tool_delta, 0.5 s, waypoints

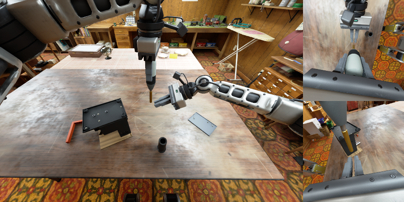R 27 348 320, -85 52 0, 0 0 100, 8. L -4 193 321, -1 100 0, -17 0 -99, 37. Base. Head 0 46. Camera 564, 0 72 70, 100 0 0

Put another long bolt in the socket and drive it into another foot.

R420506433507473473502 L423504483502501465490 B500500500
